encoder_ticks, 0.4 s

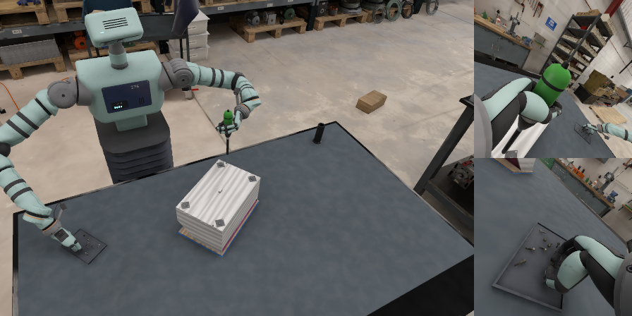R joints 32 69 -56 88 98 -29 -2, 466 -335 2, -9 17 -98, 91 41 -1, 4, tips 15 27 90, 15 51 92, 5 36 62. L joints -3 70 17 117 144 -54 47, 404 279 364, -8 -97 -23, -100 7 6, 0, tips 12 -35 102, 18 -39 103, 4 -38 102. Torso joints 267. Base. Camera 1314 -112 1151, -64 34 -69, 42 90 5
2412,2833,1415,3050,3162,1718,2024,4,15,27,90,15,51,92,5,36,62,2019,2848,2245,3383,3689,1431,2578,0,12,-35,102,18,-39,103,4,-38,102,267,0,0,2048

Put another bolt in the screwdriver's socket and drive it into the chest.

2408,2770,1509,2921,3468,1458,1628,4,15,27,90,15,51,92,5,36,61,2019,2851,2245,3383,3688,1431,2579,0,19,-53,95,15,-21,92,4,-36,101,267,0,0,2048
